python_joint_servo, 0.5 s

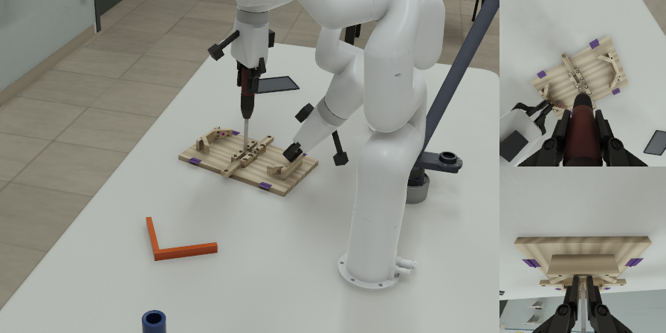R joints 35 7 36 142 -57 47 -47, 280 10 75, 53 -15 -83, 29 96 1, 11. L joints 12 7 36 110 -7 64 95, 412 -27 228, 3 2 -100, 70 -71 1, 34. Camera 65 1464 896, 19 -84 -51, -97 -24 4
right.servo_j([0.607, 0.121, 0.627, 2.472, -0.988, 0.817, -0.822])
right.gripper.move(0.011)
left.servo_j([0.209, 0.123, 0.626, 1.920, -0.119, 1.118, 1.658])
left.gripper.move(0.034)

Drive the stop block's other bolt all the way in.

right.servo_j([0.607, 0.136, 0.621, 2.480, -1.009, 0.807, -0.802])
left.servo_j([0.212, 0.128, 0.627, 1.898, -0.121, 1.145, 1.660])
left.gripper.move(0.000)
